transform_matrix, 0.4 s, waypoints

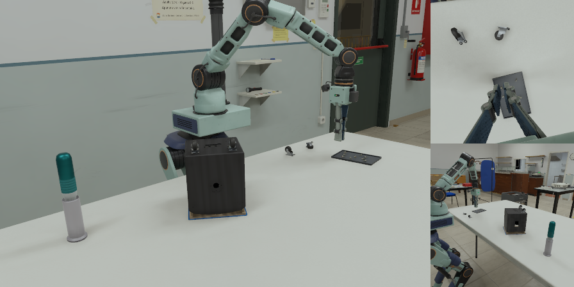R 488 258 842, -1 -4 -100, -20 98 -4, 10. Base. Camera 1296 -863 1216, -79 55 -28, 58 81 -5
matrix: -0.980 -0.201 -0.006 0.488 -0.201 0.979 -0.037 0.258 0.013 -0.035 -0.999 0.842; gripper: 0.010
base: 0.000 0.000 0.000

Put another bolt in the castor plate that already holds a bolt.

matrix: -0.985 -0.172 -0.004 0.482 -0.172 0.985 -0.003 0.272 0.005 -0.002 -1.000 0.813
